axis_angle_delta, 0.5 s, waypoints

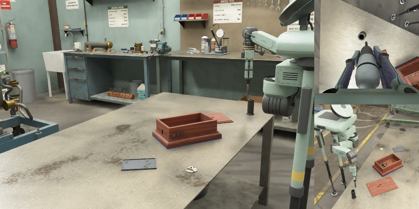R 522 -503 1026, 0 -1 -100, -35 94 -1, 35. Base. Camera -55 1309 1359, 55 -79 -27, -82 -57 -3

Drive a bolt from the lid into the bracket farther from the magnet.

position: 4.9 11.9 -5.6; rotation: 0.02 0.00 1.00 29.4; gripper: 0.0
base: 0.0 0.0 0.0
